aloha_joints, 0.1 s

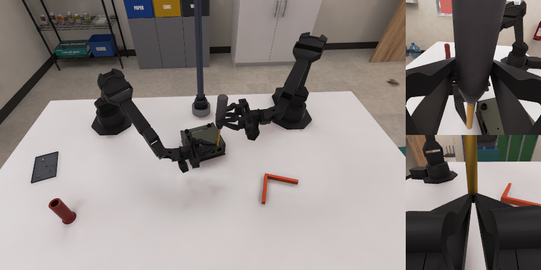R joints 41 39 82 98 63 58, 385 48 141, -23 96 -13, 97 24 1, 3. L joints 33 7 106 101 57 64, 381 65 286, 3 -100 -7, -100 -3 0, 35. Camera 974 6 810, -70 0 -71, 2 100 -2
[0.571, 0.131, 1.844, 1.763, 0.992, 1.126, 0.52, 0.713, 0.684, 1.433, 1.713, 1.097, 1.013, 0.04]

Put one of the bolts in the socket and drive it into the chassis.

[0.569, 0.131, 1.844, 1.760, 0.993, 1.132, 0.37, 0.713, 0.684, 1.433, 1.713, 1.097, 1.014, 0.02]
